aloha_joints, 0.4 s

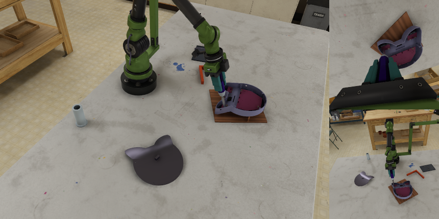R joints 5 5 -1 121 -1 42 -17, 389 -22 155, 32 6 -95, 11 99 10, 28. Camera 542 -841 811, -31 64 -70, 90 44 1
[0.092, 0.089, -0.020, 2.116, -0.019, 0.730, -0.298, 0.29]

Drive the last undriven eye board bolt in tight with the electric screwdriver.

[0.091, 0.089, -0.020, 2.111, -0.028, 0.739, -0.294, 0.00]
